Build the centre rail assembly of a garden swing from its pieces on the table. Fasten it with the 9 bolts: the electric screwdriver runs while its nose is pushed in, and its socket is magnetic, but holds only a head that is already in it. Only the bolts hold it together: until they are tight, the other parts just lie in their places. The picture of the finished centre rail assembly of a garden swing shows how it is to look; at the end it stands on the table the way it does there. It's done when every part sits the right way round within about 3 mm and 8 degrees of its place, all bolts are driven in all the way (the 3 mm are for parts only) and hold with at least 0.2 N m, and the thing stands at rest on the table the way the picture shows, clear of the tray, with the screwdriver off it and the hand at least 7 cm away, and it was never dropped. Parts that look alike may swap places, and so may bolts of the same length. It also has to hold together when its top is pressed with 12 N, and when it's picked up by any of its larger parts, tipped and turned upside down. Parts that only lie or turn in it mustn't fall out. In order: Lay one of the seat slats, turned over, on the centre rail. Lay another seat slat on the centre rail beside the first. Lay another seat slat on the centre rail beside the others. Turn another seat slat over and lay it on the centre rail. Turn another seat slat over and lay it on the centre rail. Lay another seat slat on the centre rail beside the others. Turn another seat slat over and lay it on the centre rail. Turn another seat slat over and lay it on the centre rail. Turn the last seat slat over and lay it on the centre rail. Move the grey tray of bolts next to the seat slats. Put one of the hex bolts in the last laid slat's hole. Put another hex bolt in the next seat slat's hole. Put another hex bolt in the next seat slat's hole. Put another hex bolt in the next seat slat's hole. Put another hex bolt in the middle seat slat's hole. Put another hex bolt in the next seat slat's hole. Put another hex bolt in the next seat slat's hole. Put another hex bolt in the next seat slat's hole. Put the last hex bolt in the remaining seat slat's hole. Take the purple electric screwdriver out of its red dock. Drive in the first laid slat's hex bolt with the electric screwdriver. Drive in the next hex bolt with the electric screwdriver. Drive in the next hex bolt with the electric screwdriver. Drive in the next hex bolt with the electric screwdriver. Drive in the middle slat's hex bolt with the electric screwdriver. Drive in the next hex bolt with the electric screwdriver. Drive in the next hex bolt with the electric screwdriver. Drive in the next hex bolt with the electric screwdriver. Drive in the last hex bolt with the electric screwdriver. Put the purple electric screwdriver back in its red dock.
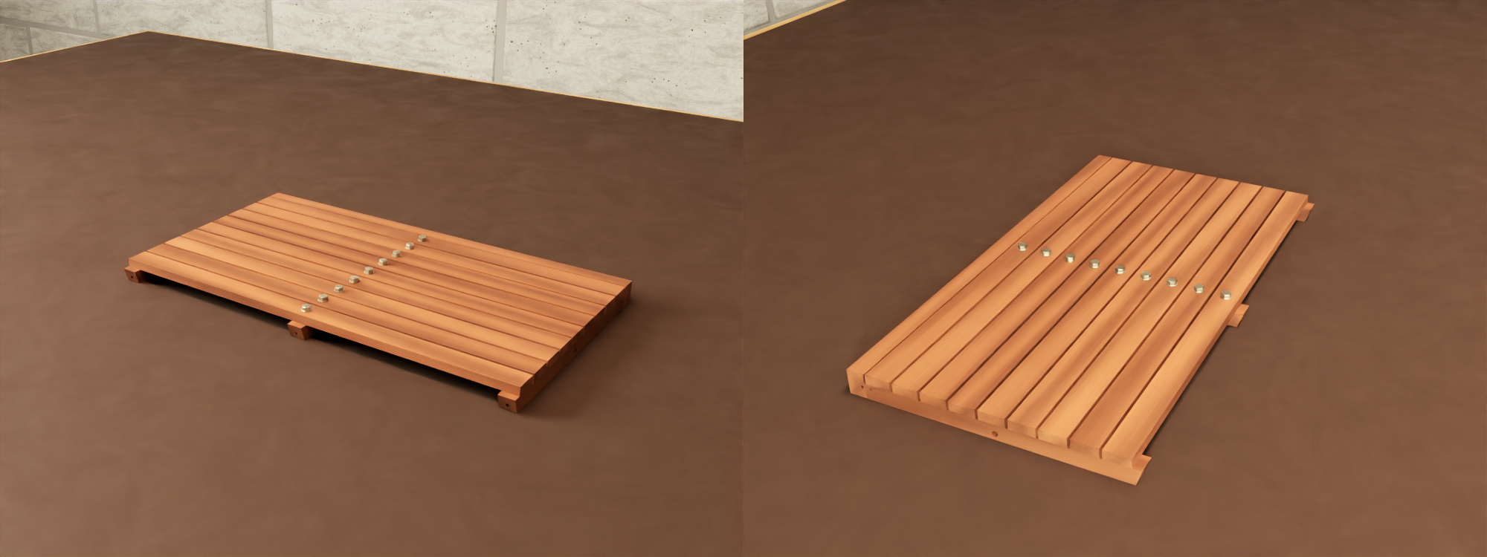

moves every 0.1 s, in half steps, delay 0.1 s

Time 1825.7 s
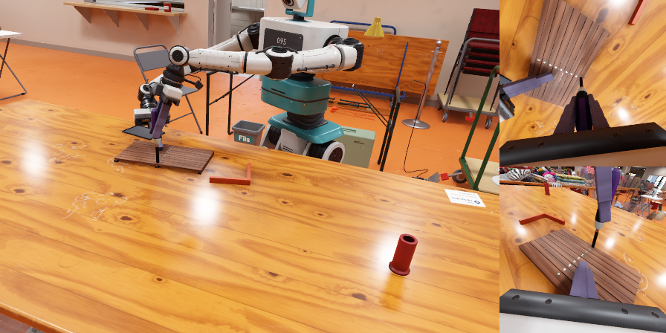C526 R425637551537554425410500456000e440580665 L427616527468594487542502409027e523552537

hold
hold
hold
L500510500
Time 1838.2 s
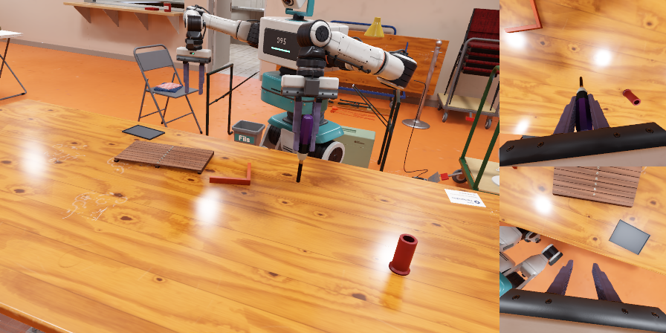C526 R446603619502600501401502516047e437535694 L542589453500597477600500502027e603545503

L584496442496476499500
L588498443496476499500
L589498445494474499500
L588498443494474499500
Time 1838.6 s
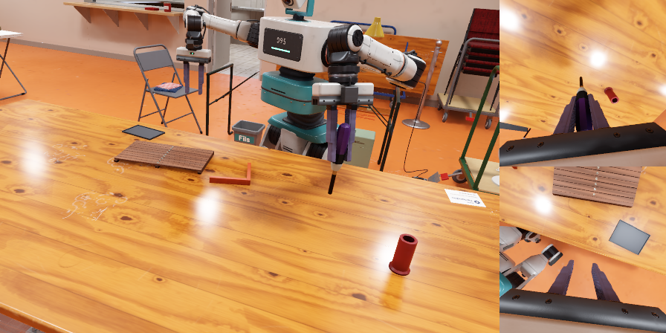C526 R446603619502600501401502516044e437535694 L561589441506597476598500521027e610545504

L586498442494476499500
L584498442494476499500
L583498444492474498500
L579500445492476498500
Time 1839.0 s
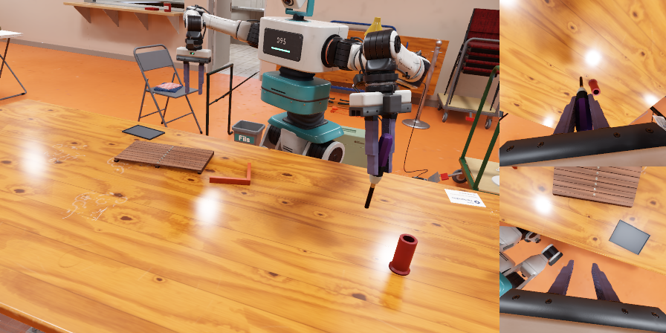C526 R446603619502600501401502516044e437535694 L581589428511596474592500540027e612544505

L571502451494478499500
L557504461494482499500
L541506470495488497500
L524506483496494497500
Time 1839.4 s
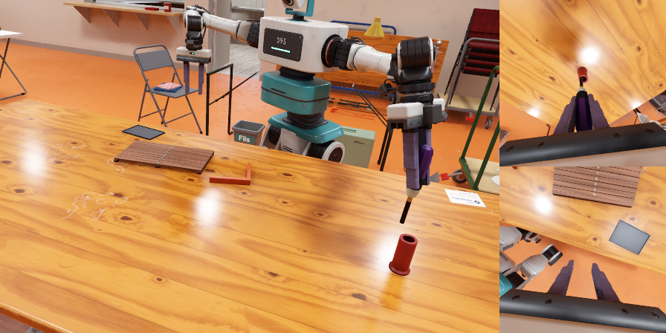C526 R446603619502600501401502516044e437535694 L597590418516595472583502555027e610544504

L510504492
hold
L500500500
hold
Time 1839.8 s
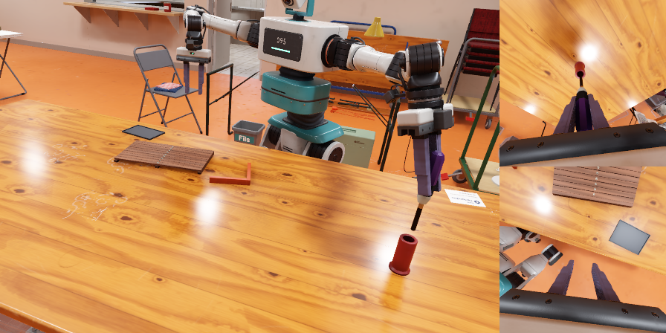C526 R446603619502600501401502516044e437535694 L601591415518594471582502557027e608544504

hold
hold
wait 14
L500506500
L500518502
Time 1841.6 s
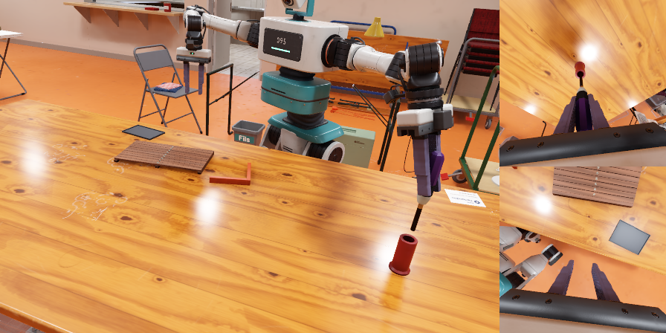C526 R446603619502600501401502516044e437535694 L601591415518594471582502557027e608544504

L500532502
L500540500
L500548500
L500552502
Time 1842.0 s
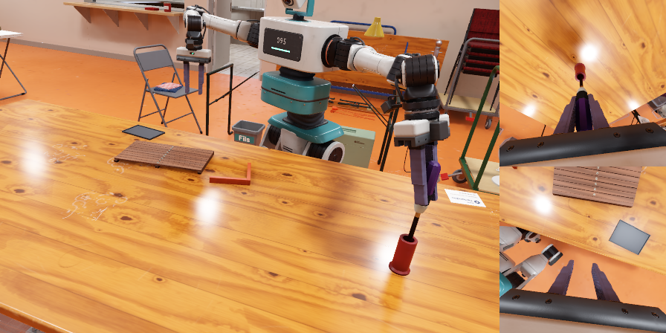C526 R446603619502600501401502516044e437535694 L601598415518594471582502557027e610546504

L500552502
L498548502
L500544502
L500538500
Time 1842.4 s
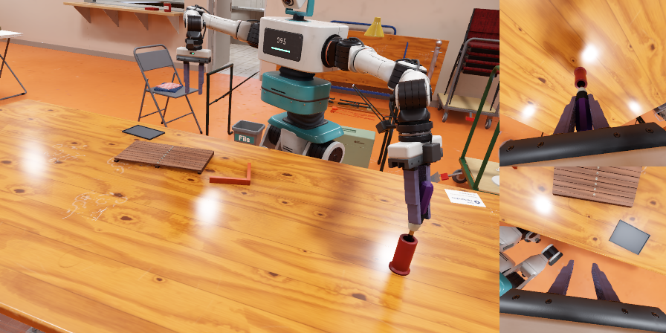C526 R446603619502600501401502516044e437535694 L601610415518594471582502557027e612550505

L500528500
L500520500
L500512500
L502508500
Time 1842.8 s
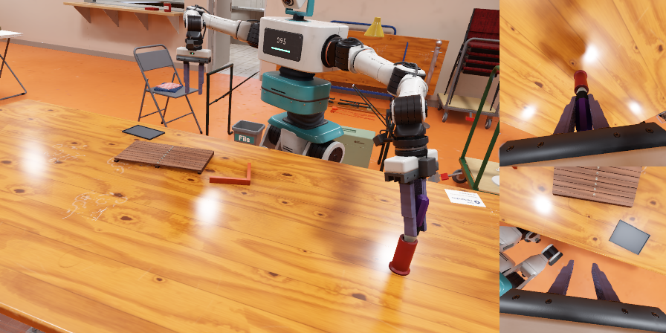C526 R446603619502600501401502516044e437535694 L601617415518594471582502557027e612552505

hold
hold
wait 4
L502504498500498500529
hold
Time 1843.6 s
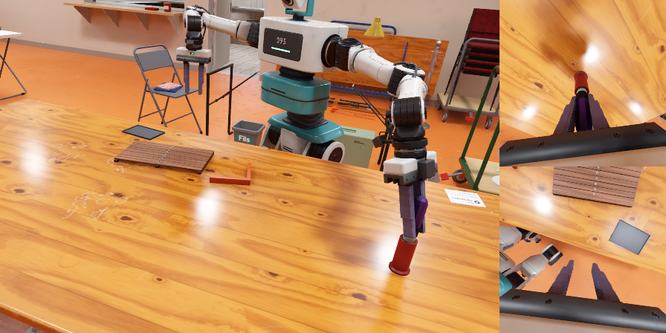C526 R446603619502600501401502516044e437535694 L600618416517594471582502557027e612553505

hold
hold
hold
hold
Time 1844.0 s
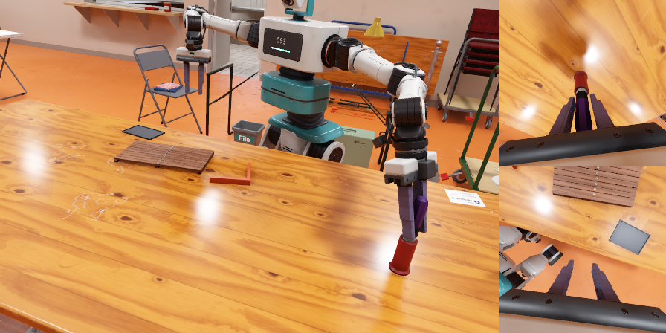C526 R446603619502600501401502516044e437535694 L601619415518594472582502558048e612553505

L500496500
L500482500
L500466502
L500452502
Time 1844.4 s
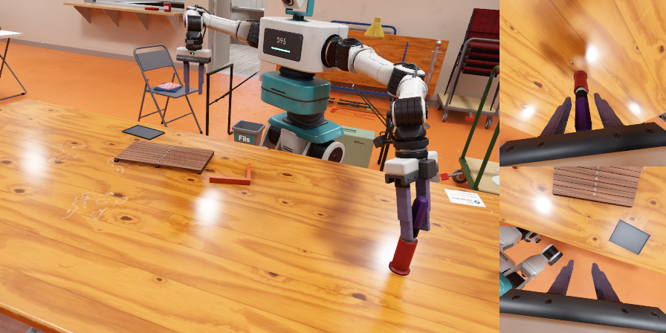C526 R446603619502600501401502516044e437535694 L601617415518594471582502558056e612552505

L500444500
L500438502
L497436504
L500440502
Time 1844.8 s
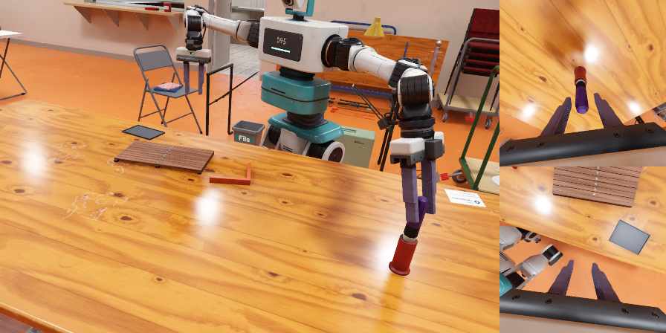C526 R446603619502600501401502516044e437535694 L601605416517594471582502558056e612549505

L500450500
L500466498
L501478496
L498490498
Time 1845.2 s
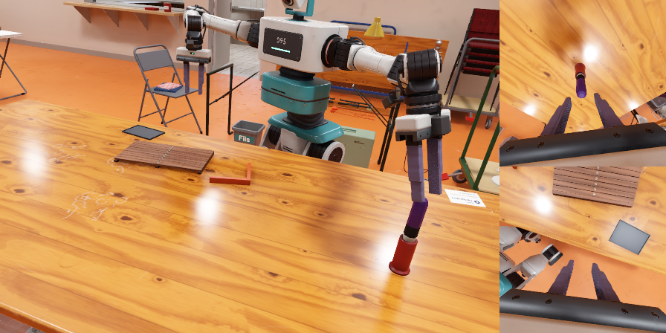C526 R446603619502600501401502516044e437535694 L601594416517594471582502558056e610545504

L498498500
hold
hold
hold
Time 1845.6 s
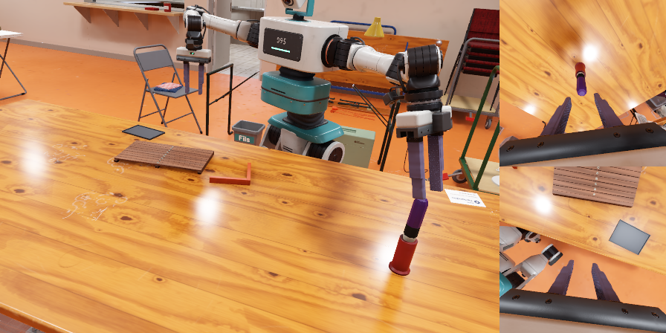C526 R446603619502600501401502516044e437535694 L601593416518594471582502558056e609544504

hold
hold
hold
hold
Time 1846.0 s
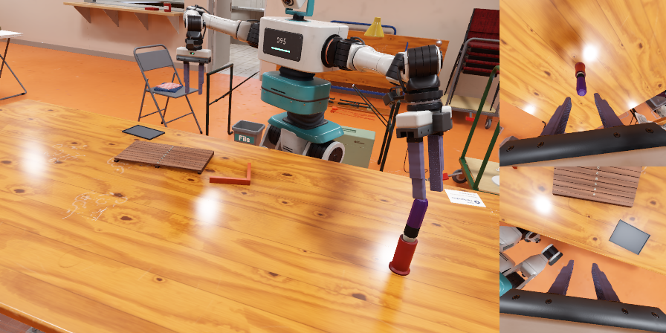C526 R446603619502600501401502516044e437535694 L601593416518594471582502558056e609544504

hold
hold
hold
hold
